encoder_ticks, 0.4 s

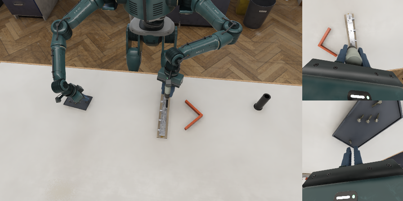R joints 74 41 -95 54 107 -83 -128, 511 -315 41, -28 26 -93, -68 -73 0, 9. L joints 86 40 -86 98 77 -80 39, 529 154 200, 25 -8 -97, -33 -94 0, 32. Torso joints 393. Base. Camera 1078 169 1035, -51 -9 -86, -12 99 -3
2886,2511,967,2658,3269,1104,596,9,3027,2504,1071,3161,2928,1135,2488,32,393,0,0,2048

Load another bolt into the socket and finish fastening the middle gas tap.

2883,2508,968,2655,3268,1106,593,10,3028,2504,1072,3162,2929,1135,2487,0,393,0,0,2048
